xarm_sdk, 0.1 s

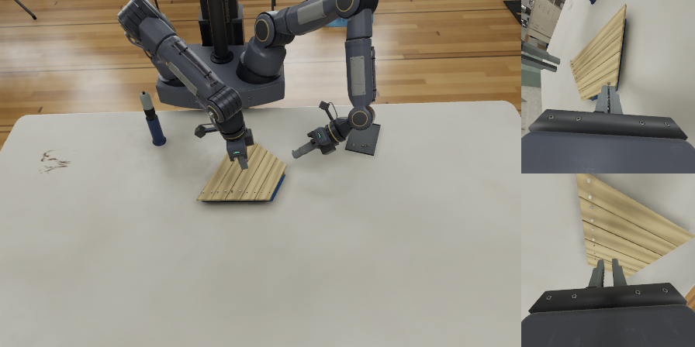R 525 97 129, -1 15 -99, -100 -9 -1, 14. L 455 256 80, 6 -80 -60, -53 48 -70, 2. Base. Camera 1290 173 1011, -63 -2 -77, 1 100 -4
right.set_servo_cartesian([525.5, 96.9, 129.2, -179.6, 8.4, -84.9])
right.set_gripper_position(108)
left.set_servo_cartesian([455.0, 256.2, 79.9, -130.5, -23.5, -156.9])
left.set_gripper_position(13)
base.move(0.0, 0.0, 0.0)

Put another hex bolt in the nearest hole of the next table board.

right.set_servo_cartesian([525.5, 96.8, 129.1, -179.6, 8.4, -84.9])
left.set_servo_cartesian([473.4, 226.9, 82.6, -127.8, -39.4, -149.1])
left.set_gripper_position(0)
base.move(0.0, -0.2, 0.0)
